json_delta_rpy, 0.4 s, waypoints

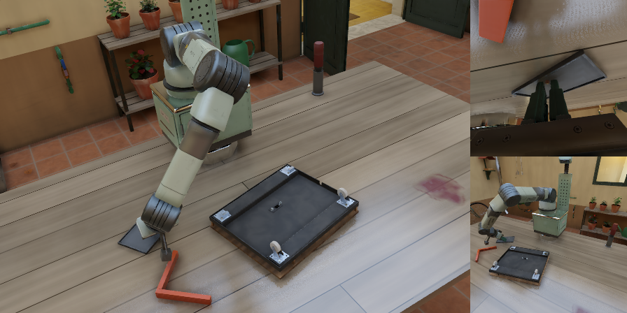R 289 -303 24, -64 1 -77, -1 -100 0, 10. Camera 1191 -469 869, -73 35 -58, 48 87 -9

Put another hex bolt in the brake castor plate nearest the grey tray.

{"arm": {"position": {"x": 0.0, "y": 0.0, "z": -2.0}, "rotation": {"roll": 0.0, "pitch": 0.1, "yaw": 0.0}}}
